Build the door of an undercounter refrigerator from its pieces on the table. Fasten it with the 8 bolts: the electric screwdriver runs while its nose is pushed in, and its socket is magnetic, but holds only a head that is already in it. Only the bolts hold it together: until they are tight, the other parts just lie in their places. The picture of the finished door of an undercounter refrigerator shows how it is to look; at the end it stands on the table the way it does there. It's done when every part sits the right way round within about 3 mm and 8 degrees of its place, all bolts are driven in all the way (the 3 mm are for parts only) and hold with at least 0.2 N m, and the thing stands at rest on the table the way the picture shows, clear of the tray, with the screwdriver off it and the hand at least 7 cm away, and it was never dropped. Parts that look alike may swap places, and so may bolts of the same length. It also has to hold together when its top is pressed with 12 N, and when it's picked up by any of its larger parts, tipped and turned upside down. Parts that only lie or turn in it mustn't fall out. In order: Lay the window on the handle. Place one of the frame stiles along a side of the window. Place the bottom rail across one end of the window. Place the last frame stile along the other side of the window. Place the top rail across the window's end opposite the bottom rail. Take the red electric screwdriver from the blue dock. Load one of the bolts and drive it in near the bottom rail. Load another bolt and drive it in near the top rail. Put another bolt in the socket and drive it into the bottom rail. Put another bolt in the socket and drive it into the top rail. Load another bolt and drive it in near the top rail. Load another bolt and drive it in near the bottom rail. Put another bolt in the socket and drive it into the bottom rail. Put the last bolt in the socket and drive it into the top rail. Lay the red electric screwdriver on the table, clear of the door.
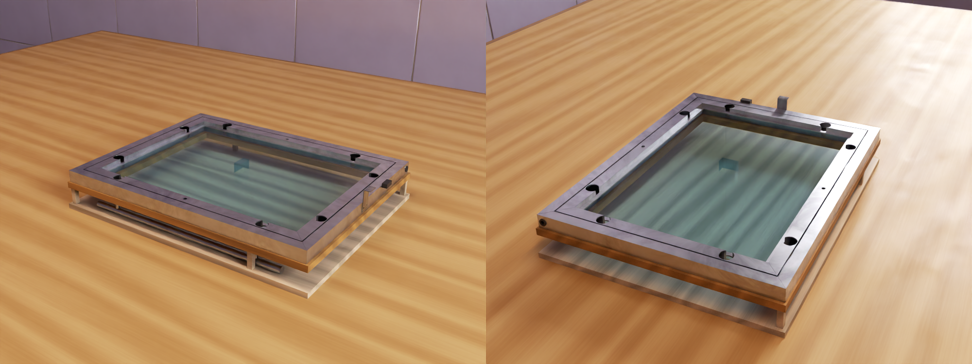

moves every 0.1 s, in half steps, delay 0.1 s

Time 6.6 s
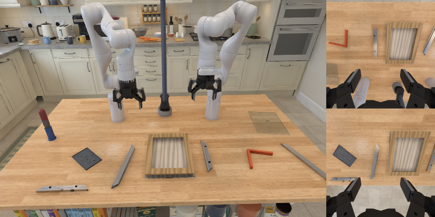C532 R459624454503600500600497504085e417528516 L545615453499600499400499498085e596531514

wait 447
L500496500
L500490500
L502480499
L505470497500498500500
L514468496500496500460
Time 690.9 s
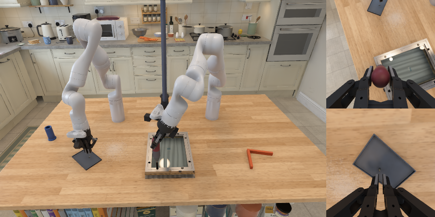C532 R396690451497600500400497501008e416542486 L488649419459590516534499594034e552557477

hold
hold
hold
hold
hold
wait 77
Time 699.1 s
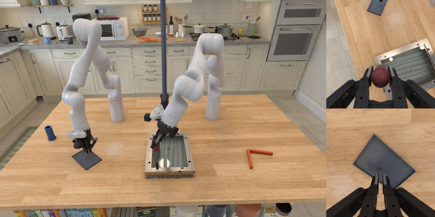C532 R396690451497600500400497501008e416542486 L488649419459590516534499594034e552557477

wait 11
R500504500500502500500
R502510501500504500500
R503518503500508500500
R505522504500512500500
R504522501500510500500
R504518501500506500500
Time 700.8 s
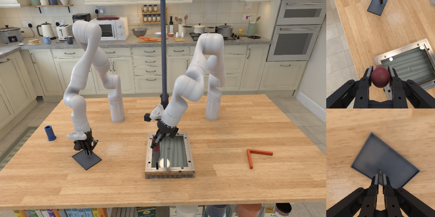C532 R397694452497600501400497508008e416545483 L488649419459590516534499594034e552557477

R502514501
R502510501
R500508500
R498506499
hold
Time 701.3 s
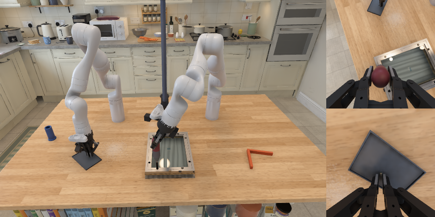C532 R397697452497600500400497509008e415546481 L488649419459590516534499594034e552557477

R500504500
hold
R500504500500500500492
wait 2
R500498500
hold
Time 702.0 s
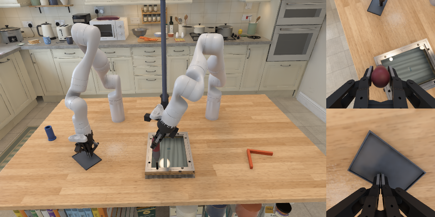C532 R397697452497600501400497509002e415546481 L488649419459590516534499594034e552557477

hold
R500506500
hold
hold
hold
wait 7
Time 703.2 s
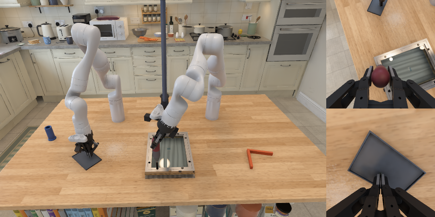C532 R397697452497600500400497509002e415546481 L488649419459590516534499594034e552557477

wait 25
R499498502 L502518501
R499490502 L502510501
R502476501 L499494502
R504464499501496498500 L499474504
R510458501502488492500e501478530 L492458512
R518460503504478487500 L482434524500504500500
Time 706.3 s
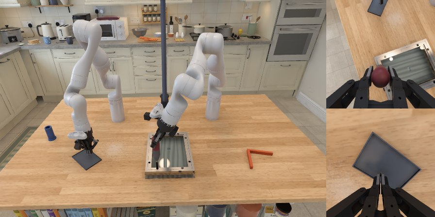C532 R398690452500600501400500505002e416542486 L488646420459590515533499594034e553556478

R527466506504470480500 L464434542500508500500
R538476507504460474500 L459452552500510500500
R543484509503454470500e434504505 L452462563502510501500
R545490509502452465500e415512499 L444464567500510500500
R547494510501452463500e403520496 L440472574500512500500
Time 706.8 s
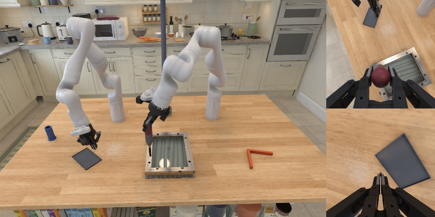C532 R408684454520598507407522470002e403541490 L477633434461590519541499591034e549551486

R548496508497452461500e394528497 L440476574500514500500
R549496511493452460500e393536495 L440482574500512500500
R547496510490454457500e390544496 L437484577502512501500
R547496510488454457500 L437486577499512502500
R549498511486456456500 L444494569500512500500
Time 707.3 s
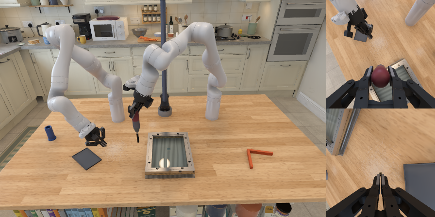C532 R420682457548586516441545433002e378550488 L460629454463590523551499586034e542548495

R550498509482458455500 L450502562500510500500
R550500509480460454500 L463512547500508500500
R549500511477462453500 L475520534502506501500
R551502511475462453500 L487522517
R549502511473466452500 L494520507
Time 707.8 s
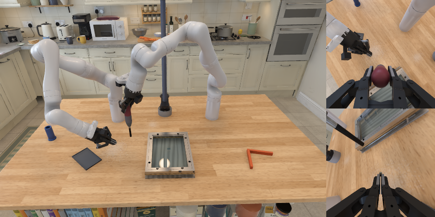C532 R433682460571566523489543411002e358568484 L451633465465590526556499583034e537549498

R551502511471468450500 L498516501
R549504511469472449500 L500510500
R548506508469476451500 L500504500
R543506509470478455500
R538506507474484461500
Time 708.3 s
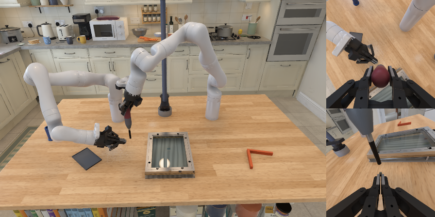C532 R445683463588538529526513404002e342597480 L451635465464590526556499583034e537549498

R529508507480488469500
R518508503485494479500
R512506502491496489500
hold
hold
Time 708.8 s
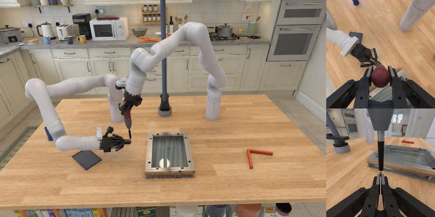C532 R449684464591526531533496406002e338611479 L451635465464590526556499583034e537549498

hold
hold
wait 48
R500498500507500498500
R502496501518500497500
R502496501530502497500
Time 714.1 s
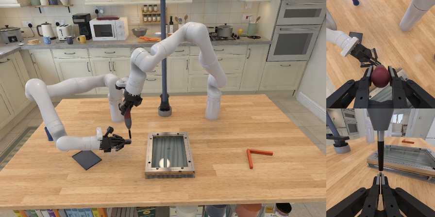C532 R449684464591525532533500406002e339613478 L451635465464590526556499583034e537549498

R501494502539502495500
R499494502535502496500
R502492501522502496500
R501492498
R500494500502500499500
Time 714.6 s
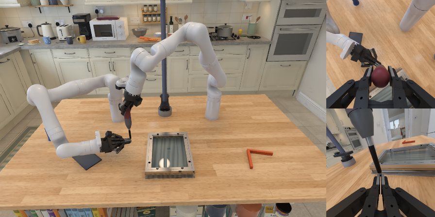C532 R449682464593513535532523408002e340617475 L451635465464590526556499583034e537549498

R499496502
R499496504
R499498504496502499500 L500500500500498500500
R499498504489506497500 L501502498500492500500
R499498502485512493500 L501502498500480500500
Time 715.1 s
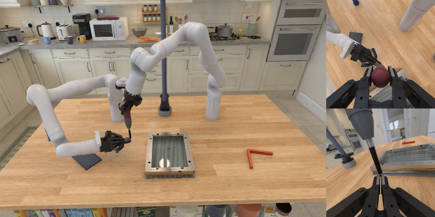C532 R449682464593513534531521407002e338617477 L451635465464590525555499583034e537548498

R501498502485520493500 L501500498498470499500
R501498502489524497500 L500502500499462498500
R499498504494526498500 L498500499499460498500
R499498502496526499500 L498500499498460499500
R499498502496528499500 L500500500498460499500
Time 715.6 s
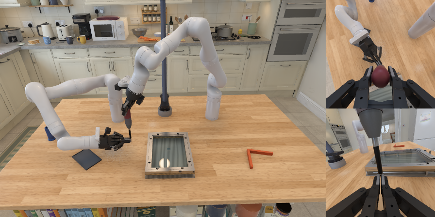C532 R449682465598513514513511401002e328620492 L451635465458590514528498596034e541542507

R499498502498526499500 L500496500498462499500
R499498504500526500500 L500498500498462499500
R499500502498524499500 L500498500499464498500
R501498502496522499500 L500498500499468498500
R500500500494512500500 L500500500498484499500
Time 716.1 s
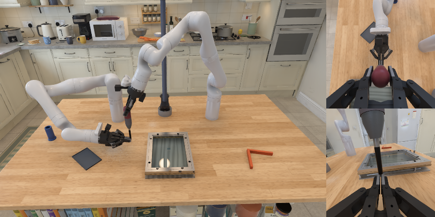C532 R450682466599513491490508401002e320625508 L451635464456590499494498600034e541538517

R499500498489496501500 L499498502498506499500
R497500495487484500500 L500498500500522500500
R497500495487480500500 L501500498500528500500
R499498496489486501500 L502500499502520501500
R500496500494498500500 L501498498502502499500
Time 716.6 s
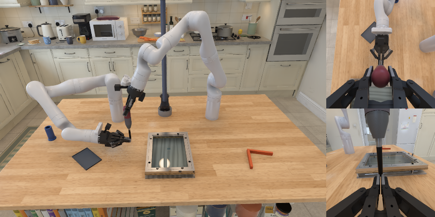C532 R449682465599513496497499400002e322624504 L451635465456590502504500600034e541539513

R500496500498506499500 L502500499500492500500
R500498500
hold
hold
L500500500
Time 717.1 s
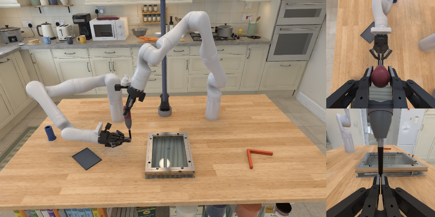C532 R449682465599513494495497400002e321625506 L451635465456590501501499600034e541539514

hold
hold
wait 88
R500500500500500500514 L500498500
R500500500500500500508
L500498500
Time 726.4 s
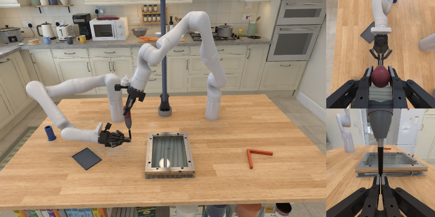C532 R449681465599513494495497400018e321625506 L451636465456590502501499600034e541539514

hold
hold
hold
R498500499 L500494500
R491500502 L500488500
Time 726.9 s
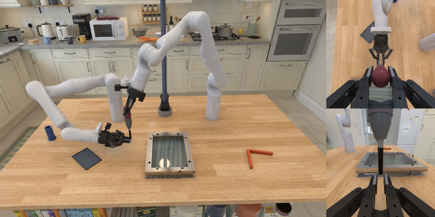C532 R449682465599513494495497400014e321625506 L451635465456590501501499600034e541539514

R481500501499500502500 L504480499
R471494498500500506500 L514472502500502500500
R466486496500500513522 L527470508500504500500
R460472494501500523500e517382505 L546472514500506500500
R461462490500500534500 L561478520500508500500
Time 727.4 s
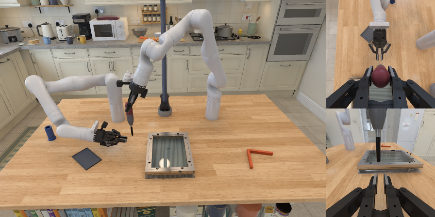C532 R442679464597522494495497400033e321611508 L456629466456590502504499600034e547536517

R469452486501500544500 L573486522500510500500
R475448486503498547500 L574494526500512500500
R477446485501498551500 L578502526501512498500
R476450484501500551500 L580504524501512498500
R478448483501500552500 L585504524500510500500
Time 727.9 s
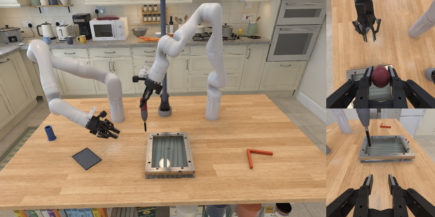C532 R435665461579561495496497400036e346562511 L476628473457590506514500599034e561530523

R474450482502500555500 L586506526500512500500
R476450482502498557500 L587510528501512498500
R474452482502498555500 L586512528501512498500
R474454482500500554500 L584512527501512498500
R474458484501500552500 L580514526501512498500
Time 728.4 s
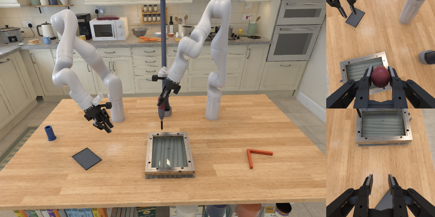C532 R428653456541591496498497400036e386533519 L499631480457590511524500597034e573526531

R477462485501500551500 L579516524502510499500
R477472485503500547500 L571520519502510501500
R481486486502500540500 L562526517500508500500
R483502488501500532500 L548530514501506498500
R490514493500498521500 L531526509501504498500
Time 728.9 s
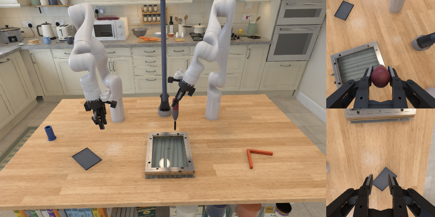C532 R423647453504600497499497400036e402529519 L516638485458590514532500595034e578525535

R494522498501498511500 L517520505
R498520499501500504500 L506516502
R498514499 L502510499
hold
hold
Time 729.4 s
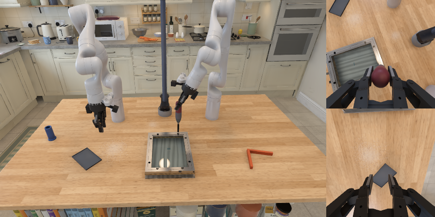C532 R423651452500600497499497400036e402530515 L518642486459590515533499594034e577526533

hold
hold
hold
hold
hold
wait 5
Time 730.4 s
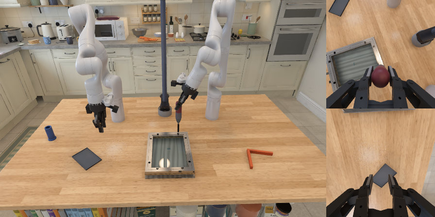C532 R423651452500600497499497400036e402530516 L518641486459590515533499594034e578526534

hold
hold
hold
hold
hold
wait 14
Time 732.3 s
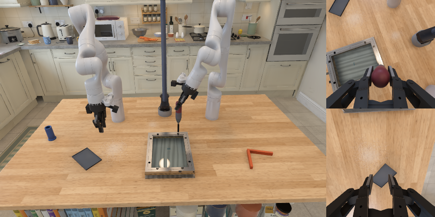C532 R423651452500600497499497400036e402530516 L518641486459590515533499594034e578526534

hold
hold
hold
hold
hold
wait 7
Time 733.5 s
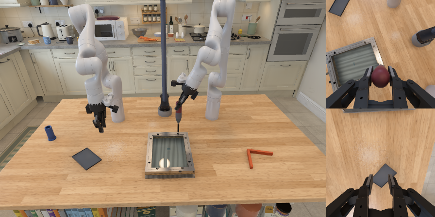C532 R423651452500600497499497400036e402530516 L518641486459590515533499594034e578526534

hold
hold
hold
hold
hold
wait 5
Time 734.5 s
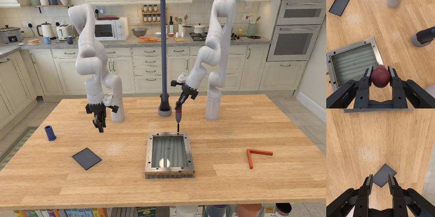C532 R423651452500600497499497400036e402530516 L518641486459590515533499594034e578526534

L500502500
L500504500
L500510500
L500512500
L500514500
L500510500
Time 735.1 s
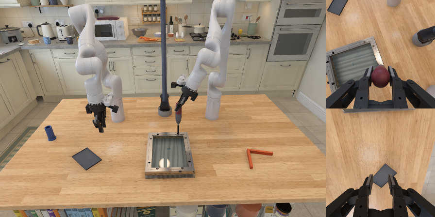C532 R423651452500600497499497400036e402530516 L518644486459590515533499594034e577526532

L500508500
L500506500
L501504498
L500502500
L500500500
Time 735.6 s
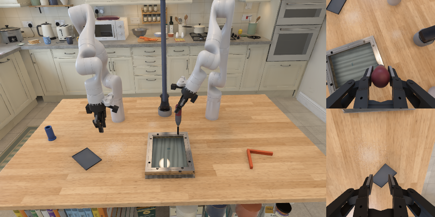C532 R423651452500600497499497400036e402530516 L518646486459590515533499594034e576526531

hold
hold
hold
hold
hold
hold
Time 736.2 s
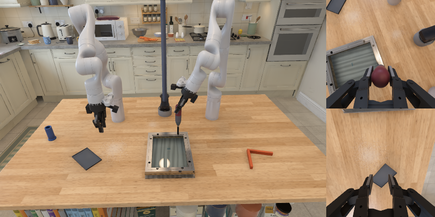C532 R423651452500600497499497400036e402530516 L518646486459590515533499594034e576526531

hold
hold
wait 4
L500502500
L500508500
L500514500
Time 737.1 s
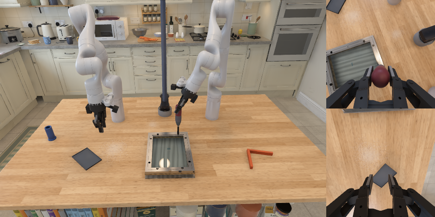C532 R423651452500600497499497400036e402530516 L518647486459590515533499594034e575526530

L501514498
L501516498
L500514500
hold
L499512502
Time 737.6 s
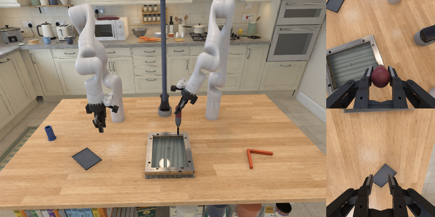C532 R423651452500600497499497400036e402530516 L518648486459590516533499594034e575526529

hold
L499514502
L500514500
hold
hold
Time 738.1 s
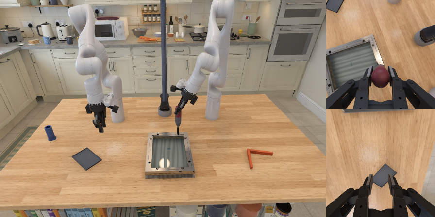C532 R423651452500600497499497400036e402530516 L518649486459590516533498594034e575527529

L500512500
hold
L502512501
hold
hold
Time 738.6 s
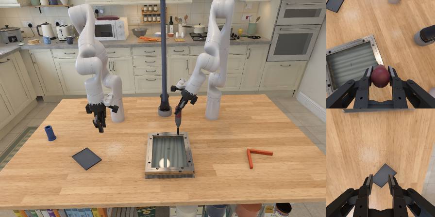C532 R423651452500600497499497400036e402530516 L518649486459590516533499594034e575526529

L500512500
hold
L500514500
hold
hold
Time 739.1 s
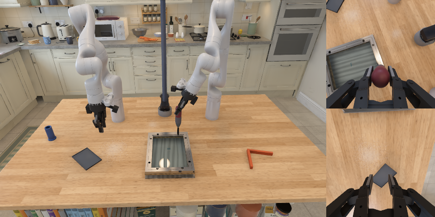C532 R423651452500600497499497400036e402530516 L518649486459590516533499594034e575527528

hold
L500512500
hold
hold
L500512500
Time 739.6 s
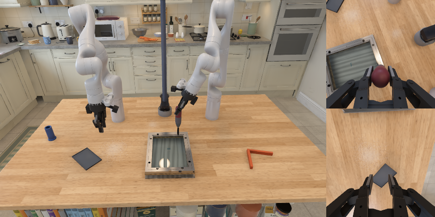C532 R423651452500600497499497400036e402530516 L518649486459590516533499594034e575527528

hold
L500514500
hold
hold
L499512502
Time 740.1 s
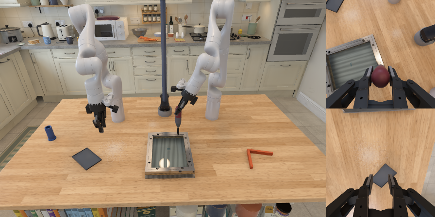C532 R423651452500600497499497400036e402530516 L518649486459590516533499594034e575527528

hold
hold
L500512500
hold
L499514502
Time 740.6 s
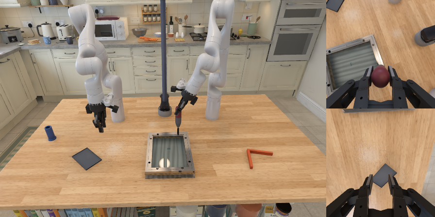C532 R423651452500600497499497400036e402530516 L518649486459590515532499595034e575527528

hold
hold
L500514500
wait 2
Le510502486
hold
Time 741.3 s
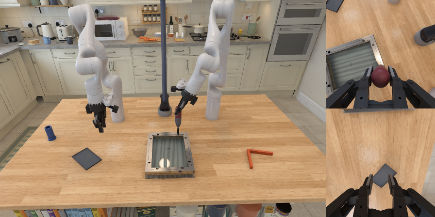C532 R423651452500600497499497400036e402530516 L518649486459590516533499594034e576527528

hold
hold
hold
L499512502
hold
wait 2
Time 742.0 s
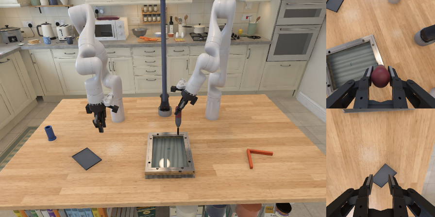C532 R423651452500600497499497400036e402530516 L518649486459590516533499594034e576527528

hold
hold
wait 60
L500506500
L500498500
L502482501
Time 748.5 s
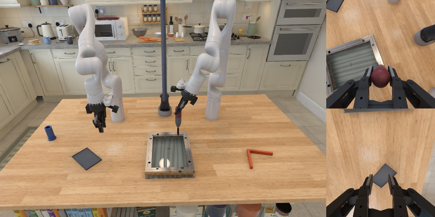C532 R423651452500600497499497400036e402530516 L518649486459590516533499594034e576527528

L504468501
L514458508502496494500
L527458514506490487500
L547476525509484478500
L565494532512480472500
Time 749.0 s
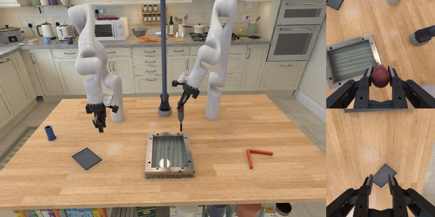C532 R423651452500600497499497400036e402530515 L524641489466593516526493596034e580525536

L580514539517474465500
L592528540520470460500
L597538540522466456500
L598540536522464454500
L599542532525464451500e461508449
